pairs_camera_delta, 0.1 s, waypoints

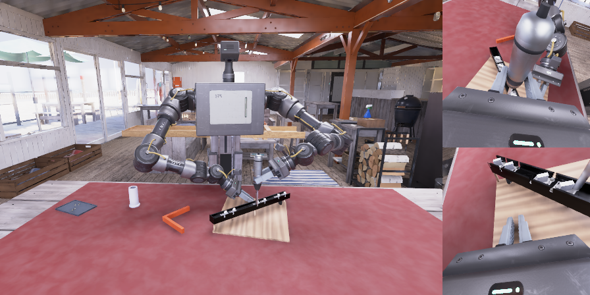R 137 244 1123, 81 59 2, -15 24 -96, 11. L 146 125 981, -88 47 9, -3 -24 97, 35. Base. Camera 527, 0 -97 -24

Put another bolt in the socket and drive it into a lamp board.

R: position x=+0 y=+4 z=+1 rotation rx=+0.1 ry=-0.1 rz=+0.5 | L: position x=+1 y=+3 z=+0 rotation rx=+0.1 ry=+0.1 rz=+0.0 grip=-35 | base forward=+0 left=+0 turn_left=+0.0
